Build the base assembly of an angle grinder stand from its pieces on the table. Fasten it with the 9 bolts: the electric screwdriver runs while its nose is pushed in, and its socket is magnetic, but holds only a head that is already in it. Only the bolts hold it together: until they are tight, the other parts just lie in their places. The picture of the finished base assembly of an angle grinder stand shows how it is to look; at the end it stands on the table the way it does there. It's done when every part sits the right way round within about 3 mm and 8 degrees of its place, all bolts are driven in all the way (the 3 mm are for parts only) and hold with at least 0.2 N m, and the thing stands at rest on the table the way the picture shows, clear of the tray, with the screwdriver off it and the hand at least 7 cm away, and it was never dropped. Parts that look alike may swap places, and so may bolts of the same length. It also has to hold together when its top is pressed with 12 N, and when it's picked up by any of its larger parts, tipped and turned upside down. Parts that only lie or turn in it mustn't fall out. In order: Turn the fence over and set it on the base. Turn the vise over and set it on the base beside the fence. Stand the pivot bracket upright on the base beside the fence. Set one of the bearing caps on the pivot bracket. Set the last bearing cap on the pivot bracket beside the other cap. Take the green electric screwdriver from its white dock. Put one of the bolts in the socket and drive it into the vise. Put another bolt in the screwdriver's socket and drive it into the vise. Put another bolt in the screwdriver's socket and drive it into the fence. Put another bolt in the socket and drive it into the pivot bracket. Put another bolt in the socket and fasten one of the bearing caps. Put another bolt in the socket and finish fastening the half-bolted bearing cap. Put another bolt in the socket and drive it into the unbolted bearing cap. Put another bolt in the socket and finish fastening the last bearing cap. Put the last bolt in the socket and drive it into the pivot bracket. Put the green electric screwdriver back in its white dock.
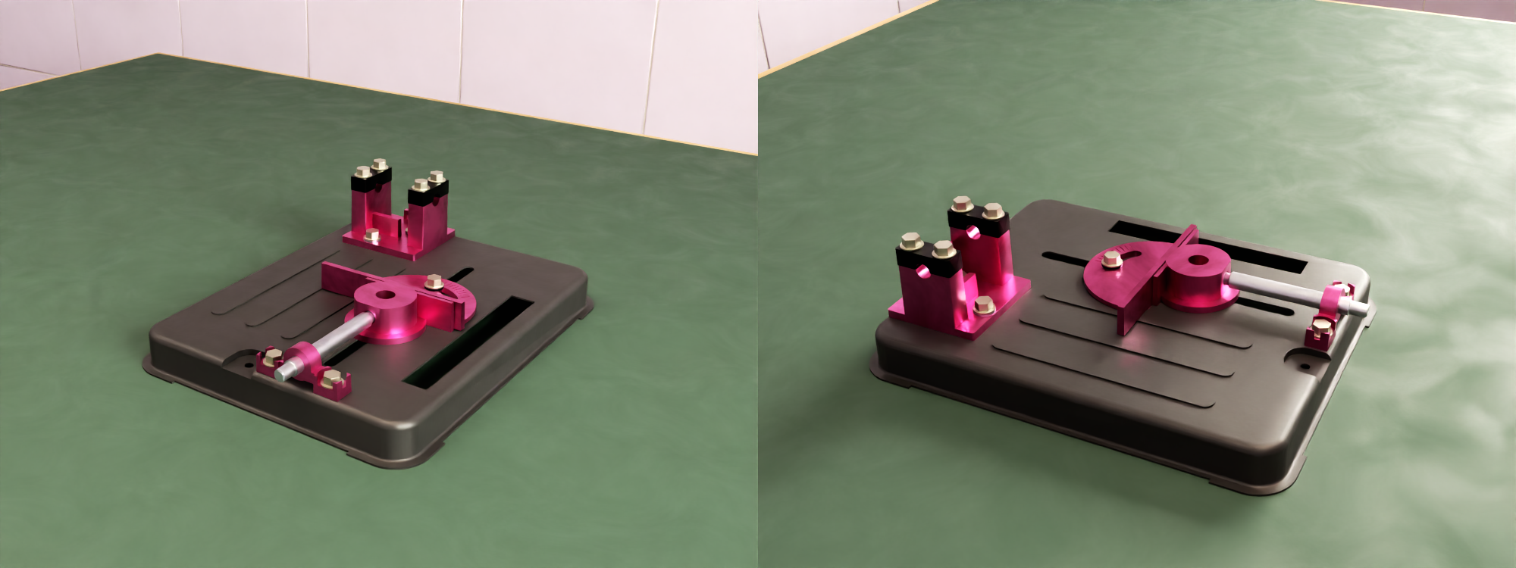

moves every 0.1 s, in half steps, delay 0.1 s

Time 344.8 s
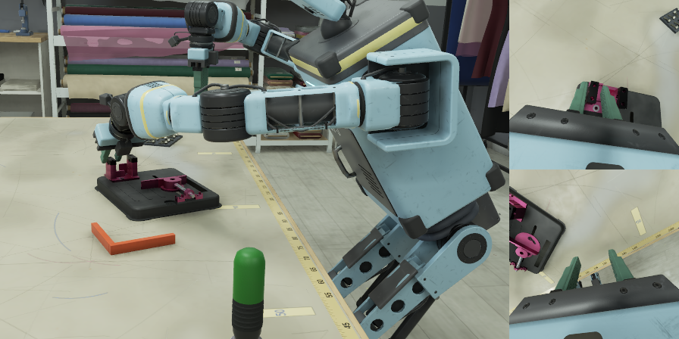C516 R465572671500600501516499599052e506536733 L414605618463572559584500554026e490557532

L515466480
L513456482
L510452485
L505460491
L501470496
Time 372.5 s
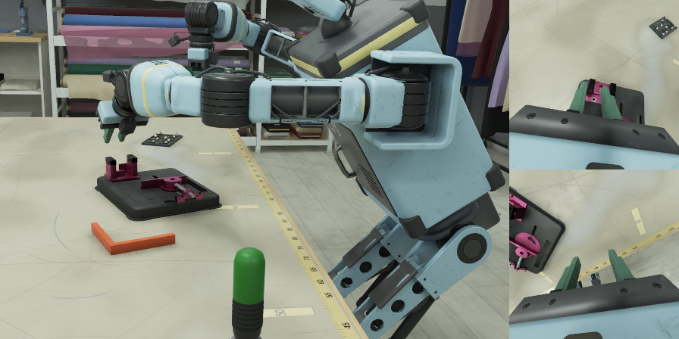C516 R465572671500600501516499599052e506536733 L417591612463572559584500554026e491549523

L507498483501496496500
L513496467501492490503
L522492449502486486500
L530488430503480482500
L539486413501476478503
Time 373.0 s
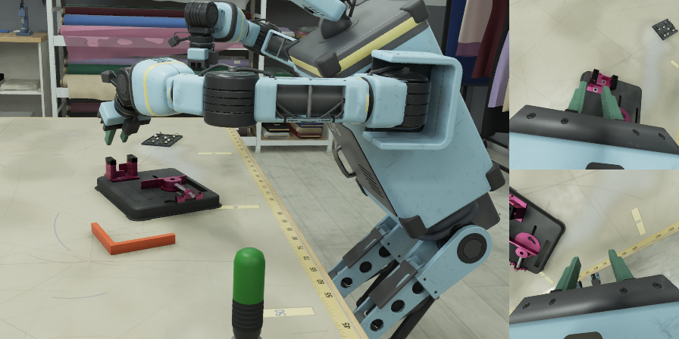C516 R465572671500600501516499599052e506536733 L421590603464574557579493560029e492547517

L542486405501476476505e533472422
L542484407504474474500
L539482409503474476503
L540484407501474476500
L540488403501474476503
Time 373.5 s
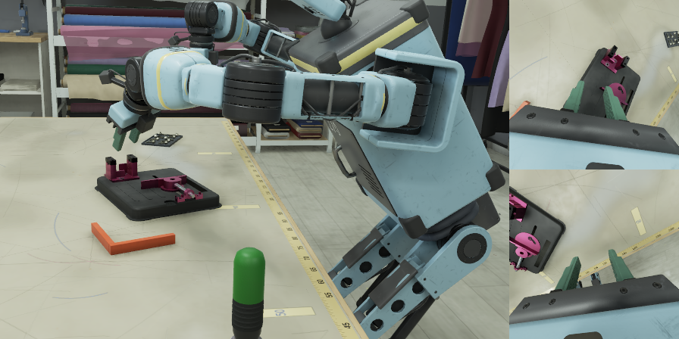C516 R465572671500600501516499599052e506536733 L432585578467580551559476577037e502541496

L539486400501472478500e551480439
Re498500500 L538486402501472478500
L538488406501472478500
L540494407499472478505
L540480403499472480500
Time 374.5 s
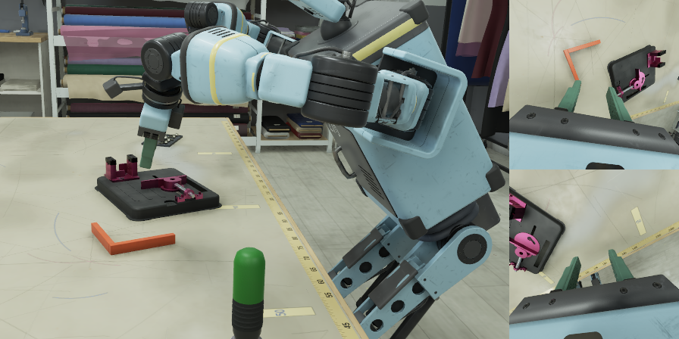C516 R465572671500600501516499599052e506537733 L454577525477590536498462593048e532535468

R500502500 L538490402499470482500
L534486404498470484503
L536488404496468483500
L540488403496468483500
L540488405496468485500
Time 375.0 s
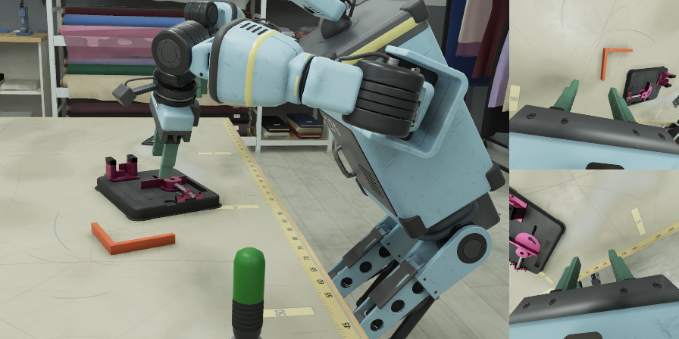C516 R465572671500600501516499599052e506536733 L465574498482594529466466588056e547536461

L542490407496468485505e540498490
L541488409496470485500
L539486409496470487500
L540484405494468487500
L540482403494466487500
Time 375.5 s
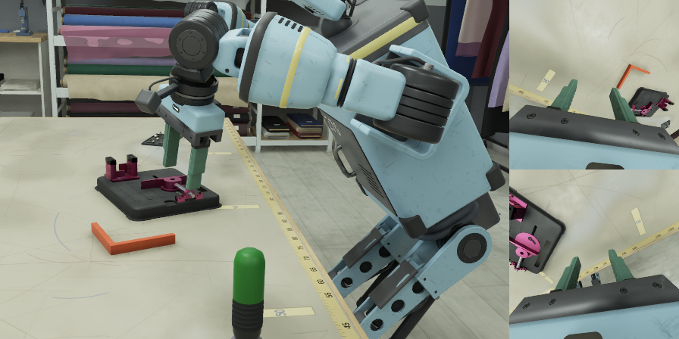C516 R465572671500600501516499599052e506536733 L476571472487597521437475574061e558537458

L540482403494466489500
L538486402494468489504
L538488402494468489500
L538488404494466489500
L538486404491466491497e502486502
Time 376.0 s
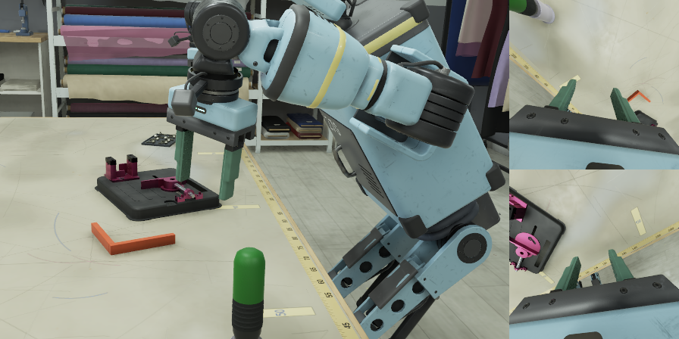C516 R465572671500600501516499599052e506536733 L487567445492599513415486551065e562537458

L538482402491468491500
L539480400491468493500
L536486402491468493500
L534494406491468493500
L530500419491472493500
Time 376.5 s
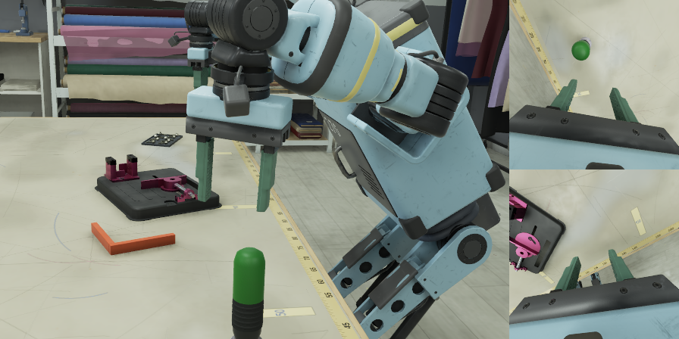C516 R465572671500600501516499599052e506536733 L498563419497600505403495523062e560534459

L525510441493480495500
L518518462494488497500
L509520481496494499500
L501516492
L498508498
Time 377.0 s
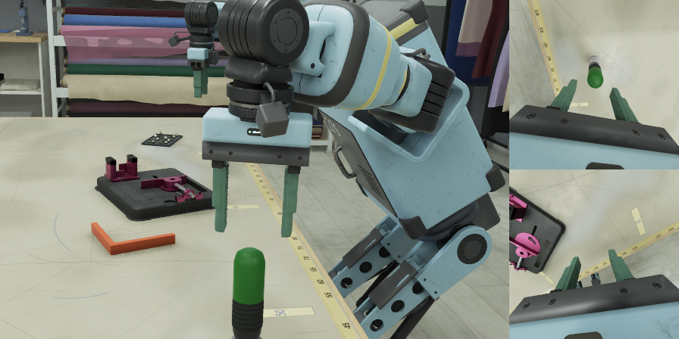C516 R465572671500600501516499599052e506536733 L503566407499600501400499509062e556533459

hold
L500500500
hold
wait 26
L500506500
L500518500
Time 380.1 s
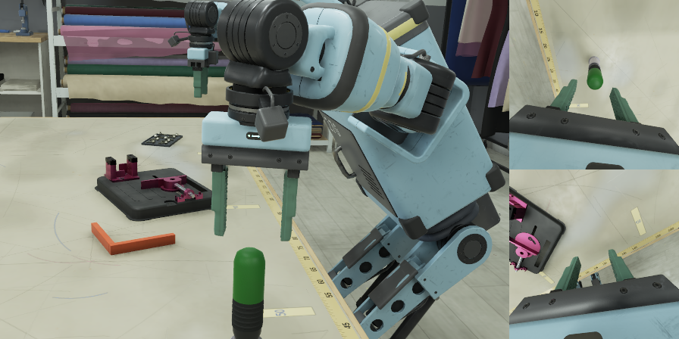C516 R465572671500600501516499599052e506536733 L503567407499600500400499509062e556534459

L500536500
L498552500
L496564499
L496568499
L498564500
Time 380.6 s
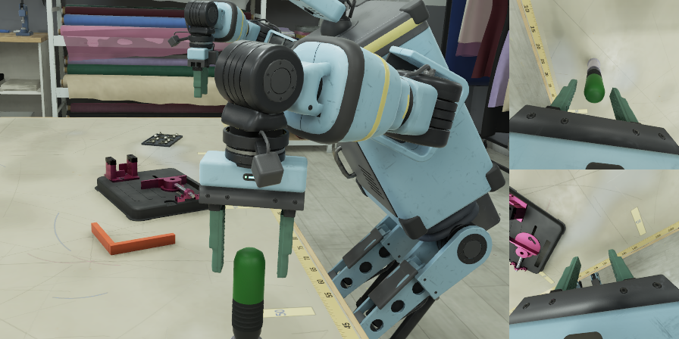C516 R465572671500600501516499599052e506536733 L503580407499600500400499509062e559538458

L500554500
L500542502
L502530502
L502516500
hold
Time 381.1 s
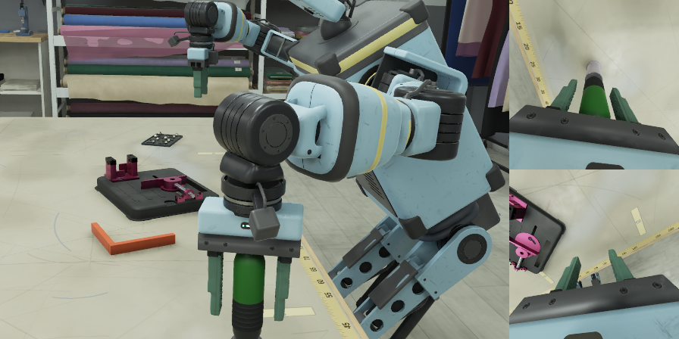C516 R465572671500600501516499599052e506536733 L503592407499600500400499509062e562543457

hold
L500500500500500500460
L500500500500500500460
L500500500500500500460
L500500500500500500461
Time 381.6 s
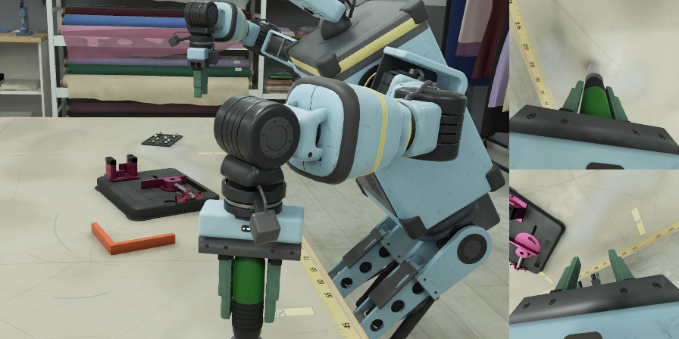C516 R465572671500600501516499599052e506536733 L503592407499600500400499509036e562543457

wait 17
L500494500
L500486500
L498466500e492482503
L496446499
L498428500
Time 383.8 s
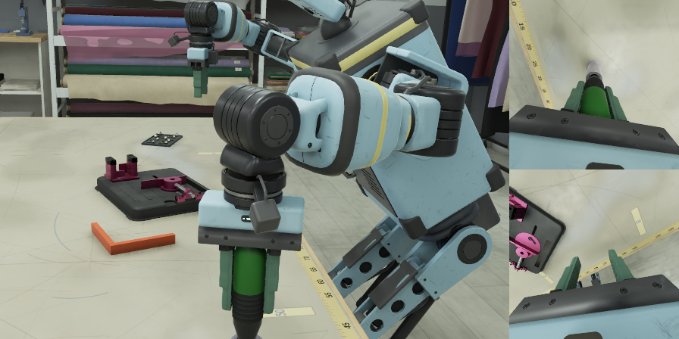C516 R465572671500600501516499599052e506536733 L502587407499600500400499509036e561542457

L502420502
L499412504
L495410507
L483420520
L473438536
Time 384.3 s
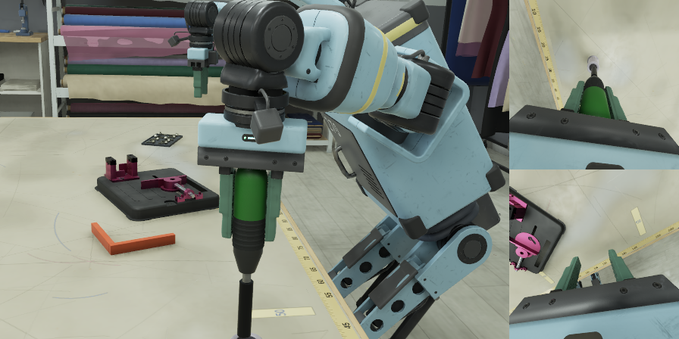C516 R465572671500600501516499599052e506536733 L502565408499600501400499509036e556534459

L463450559
L457460577
L455470588
L458478597e504492501
L461484600
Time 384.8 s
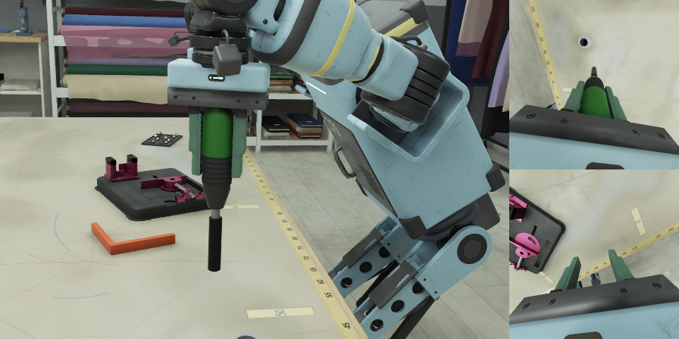C516 R465572671500600501516499599052e506536733 L491554427499600500400499509036e554530461

L463486600
L463492602
L465496600
L473498603
L483498605e489490506
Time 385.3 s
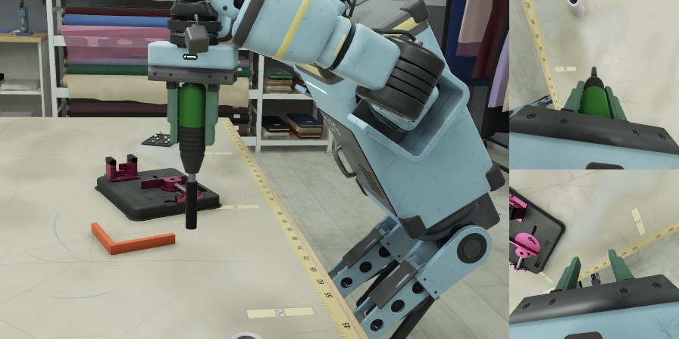C516 R465572671500600501516499599052e506536733 L481552454499600500400499509036e552529461

L489498607
L491498606
L493498604
L497500603e480484511
L503504606
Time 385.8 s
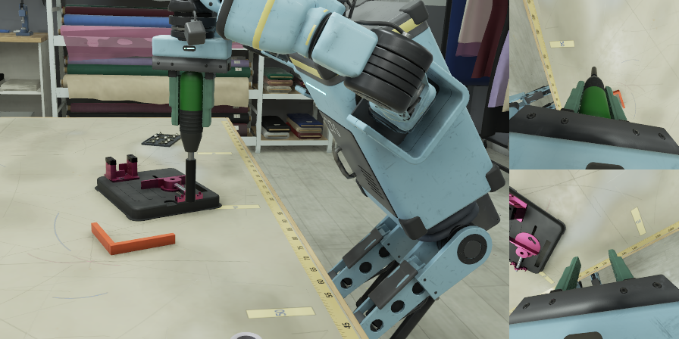C516 R465572671500600501516499599052e506536733 L478552483500600500400500509036e548526463

L507506608
L511510609
L515512609e471480516
L520514602
L521512590
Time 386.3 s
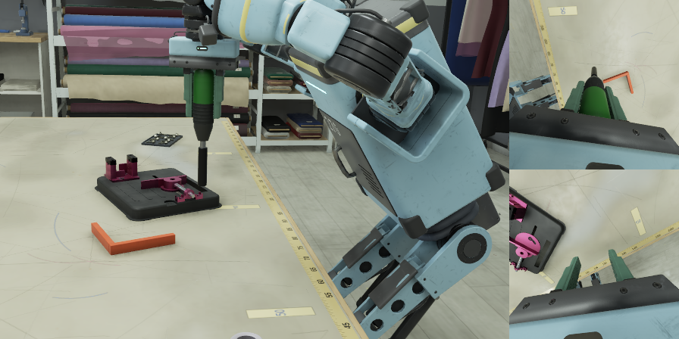C516 R465572671500600501516499599052e506536733 L481555512500600500400500509036e541522467

L519510567
L515506547
L511504524
hold
hold
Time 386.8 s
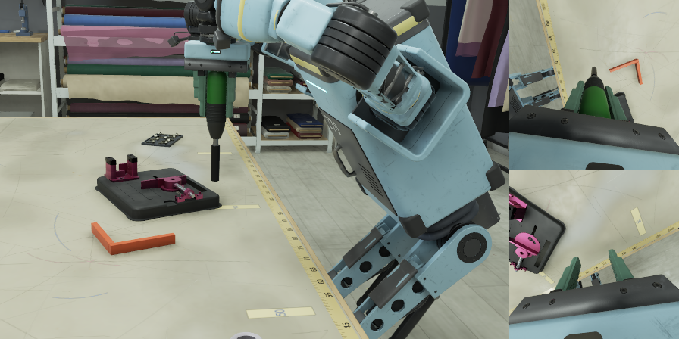C516 R465572671500600501516499599052e506536733 L485557525500600501400500509036e537520470

L500498500
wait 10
B500497500
B500492500
B500488500
B500484500
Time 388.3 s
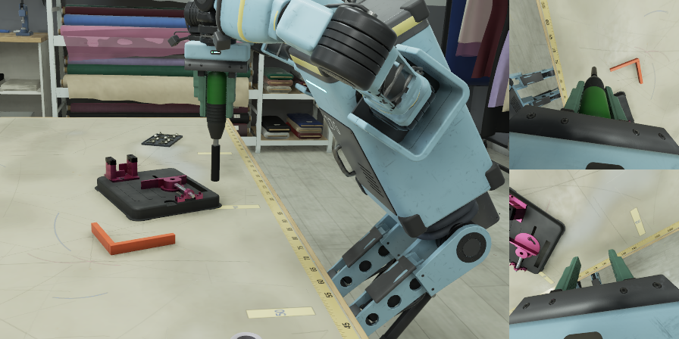C516 R465572672500600501516499599052e506536735 L485557526500600501400500509036e537520471

B500480501
B500477501
B500474500
B500470500
B500468501
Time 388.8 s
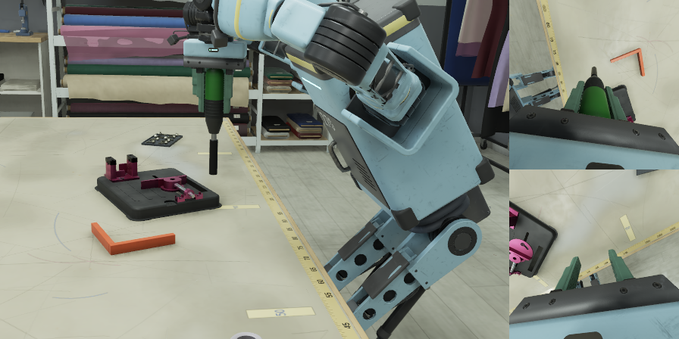C516 R463572684500600501516499599052e504536746 L483557537500600501400500509036e535520482

B500466501
B500464500
B500464500
B500463501
B500463501
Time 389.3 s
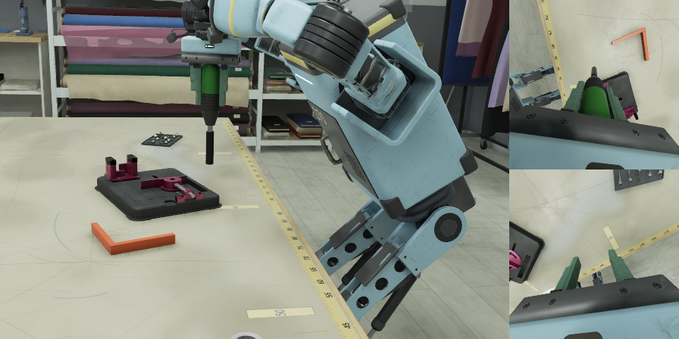C516 R459572702500600501515499599052e500536764 L480557556500600501400500509036e532520501

B500462501
B500463501
B500464501
B500466500
B500468500
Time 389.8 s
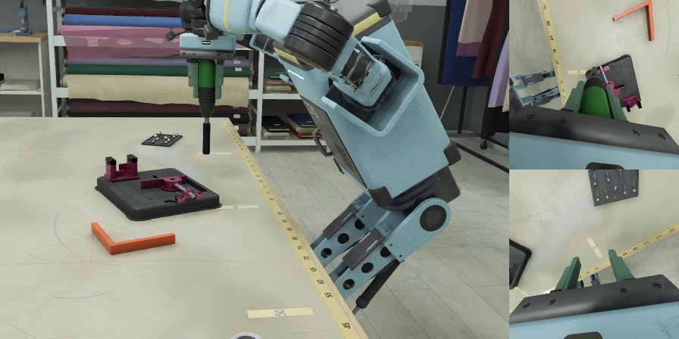C516 R455572722500600501515499599052e496536784 L477557576500600501400500508036e529520521

B500471500
B500473501
B500476501
B500480500
B500484500
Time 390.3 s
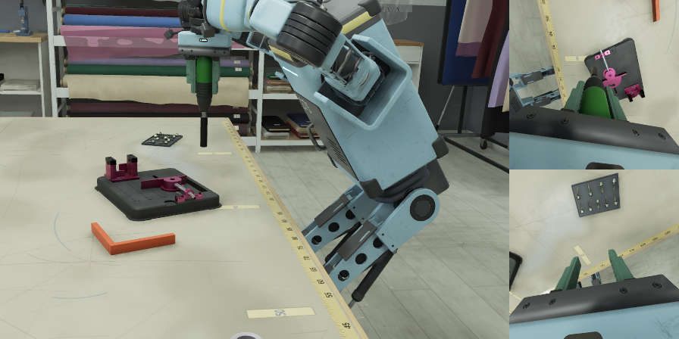C516 R452572737500600501515499599052e493536799 L474557591500600501400500508036e526520536

B500488500
B500492500
B500496500
hold
hold
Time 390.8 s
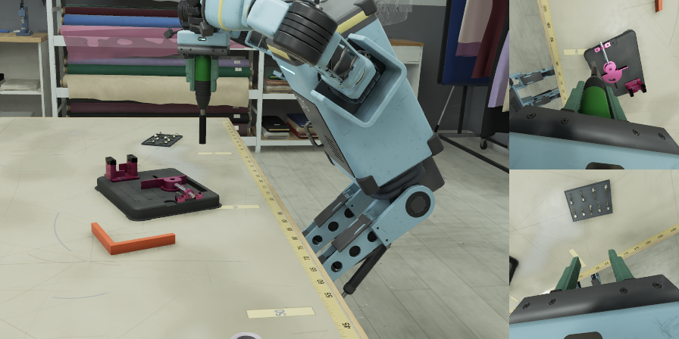C516 R451572743500600501515499599052e492536805 L473557597500600501400500508036e525520542

hold
hold
hold
hold
hold
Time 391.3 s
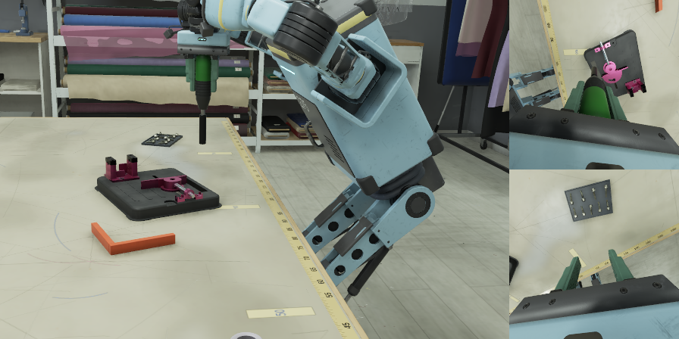C516 R451572743500600501515499599052e492536805 L473557597500600501400500508036e525520542

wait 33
R500502500500500500495
R494510499
R486522500500500500484
R474542498500498500500
R464560497500496500486
R456572500
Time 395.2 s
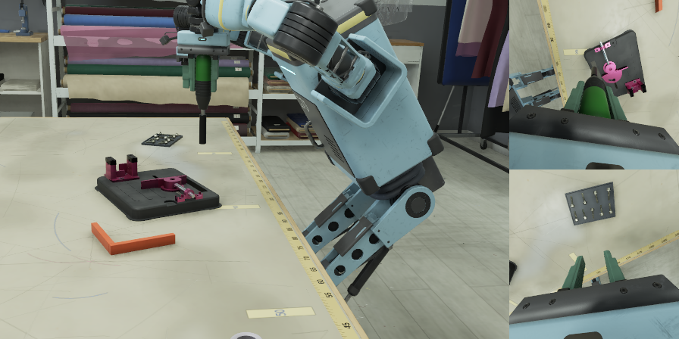C516 R447579742501600501514499599029e491537805 L473557597500600501400500508036e525520542

R449576501500498502491
R450584499500496502500
R452588497e476518482
R460582498500498502500
R468574497502498502500
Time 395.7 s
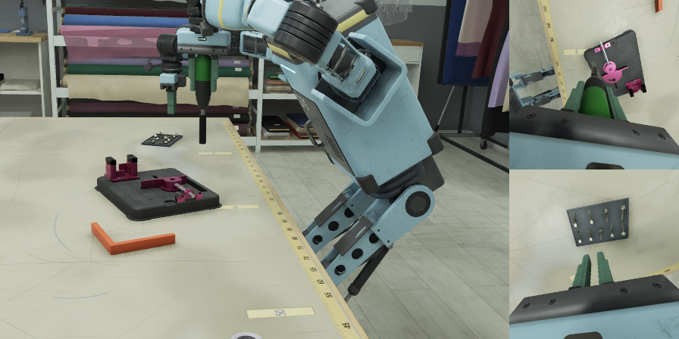C516 R434601742501600501511499599013e485543801 L473557597500600501400500508036e525519542

R478566499
R484550498500498502503
R492534499
R498520500500500502495
hold
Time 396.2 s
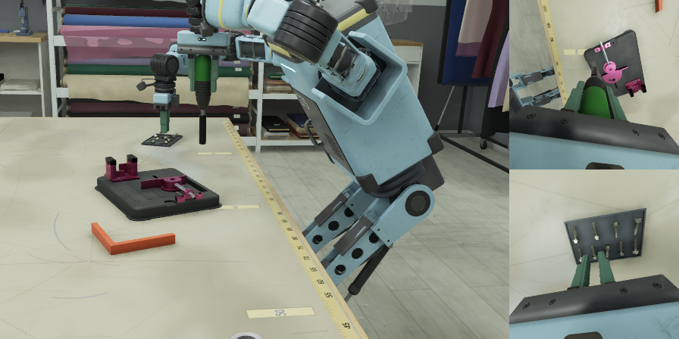C516 R429615741500600501510499599016e481548797 L473557597500600501400500508036e525519542

R500502500
hold
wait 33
R500502500 L497498504502500500500
R500508498500498500500 L492498513506500503500
R500516498 L484498528509500505500
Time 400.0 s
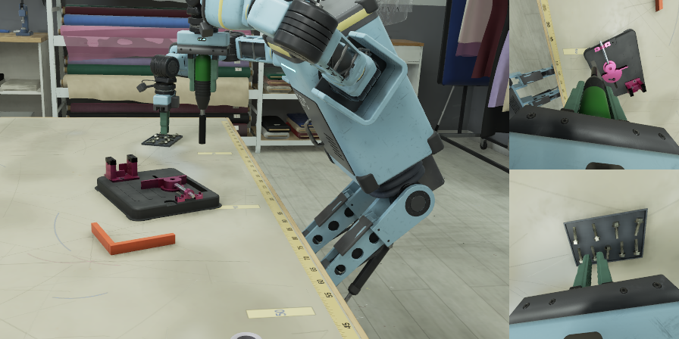C516 R429616741499600501510499599011e481548797 L472557597500600502400499508036e525519542

R498524500498496500500 L471496544517500510500
R498526500 L461494561524500514500
R498522500500498500500 L453494572528500516500
R498518500 L449496575530500516500
R500510500500498500500 L446496577532500517500e474510512
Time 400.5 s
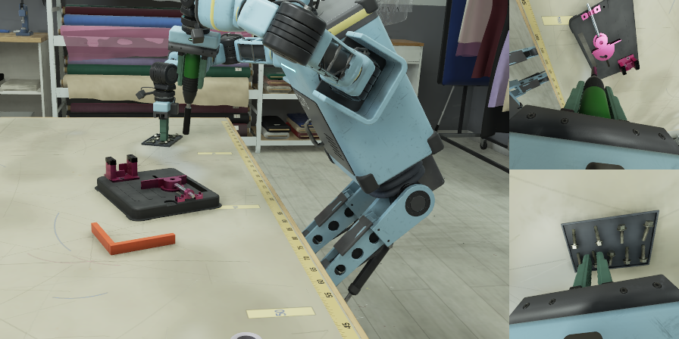C516 R429622741500600501507499600011e480550797 L462557612488597522401487507036e520520544

R500504500500498500497 L446496577532500519500
R500500500500500500506 L448494577532500519500
R500500500500500500493 L448494577532500519500
L448494577532500519500
L451494576532500519500e471520516
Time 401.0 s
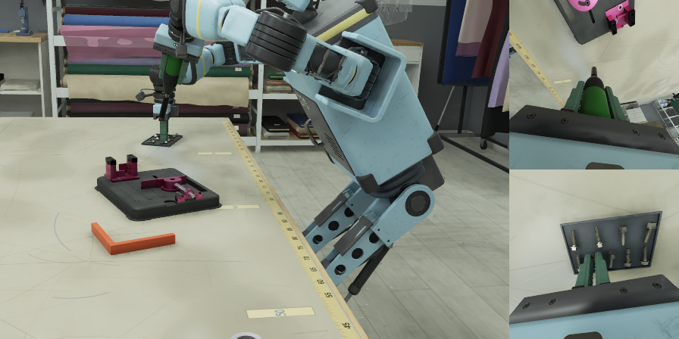C516 R429623741500600501507499600005e480551796 L448556633473584548405470500036e512524548

L454498570528500516500
L458504565524500514500
R500496500 L466512554519500509500
R499490496500502500500 L474514541511500506500
R499478490498506498500 L482514524
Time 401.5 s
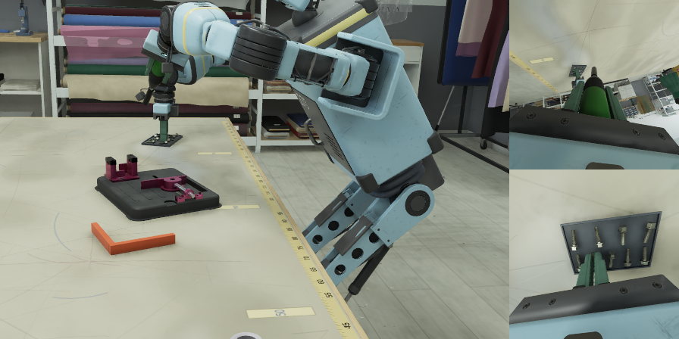C516 R429623741500600501507499600005e480551796 L437558650465568564409460493036e503530554

R497468475495510495500 L490510513
R492458456491520491500 L497504504
R491454436488528486500
R492452418486534482500e460486456
R491454406485538480500
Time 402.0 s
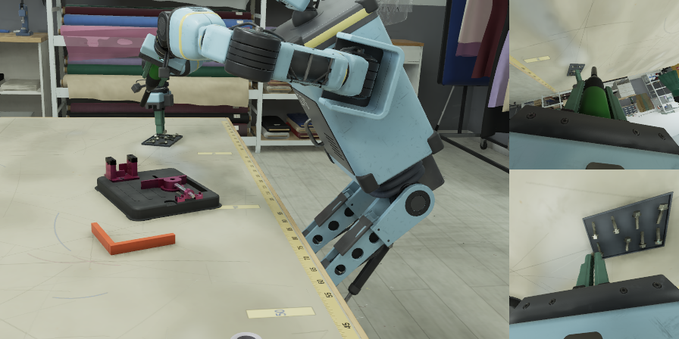C516 R427612729508599493525505597005e475549792 L435560653464567565409459492036e501532556

R490456404485540478500 L500498500
R488456403487540478500
R487452405487540476500e462490438
R487450407490538474500
R487450407490538472500
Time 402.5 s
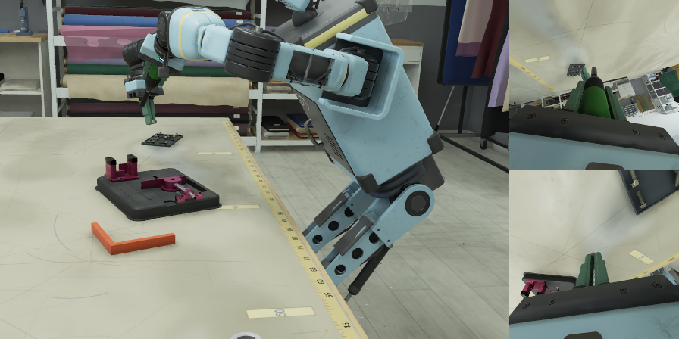C516 R424599703523594475560506580005e464546776 L435560653464567565409459492036e500532556

R489456407492536473500
R490460414494532475500
R490466428495526479500e482490443
R493476449496520483500
R496484469497512490500
